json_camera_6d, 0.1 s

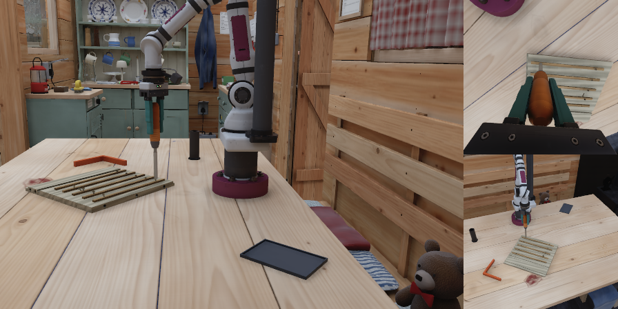R -227 -74 1255, -1 98 22, -56 17 -81, 30. Camera 1149, 2 -98 -22
{"arm": {"position": [-0.227, -0.074, 1.255], "rotation": [0.825, 0.134, -0.548, -0.564, 0.172, -0.807], "gripper": 0.030}}

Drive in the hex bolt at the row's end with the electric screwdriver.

{"arm": {"position": [-0.227, -0.071, 1.256], "rotation": [0.826, 0.134, -0.548, -0.564, 0.172, -0.808], "gripper": 0.000}}
